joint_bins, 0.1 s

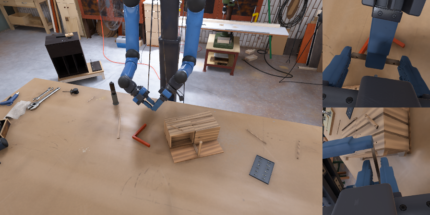R joints -14 22 74 53 -74 -14, 589 85 193, 14 83 -54, 46 -54 -71, 17. L joints 0 8 100 34 -78 -88, 585 94 195, 47 -53 -70, -87 -15 -46, 82. Torso joints 735. Base. Camera 1397 368 948, -72 -21 -67, -27 96 -1

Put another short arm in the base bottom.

128 127 129 128 128 128 46 129 128 128 128 128 127 206 128 128 128 128
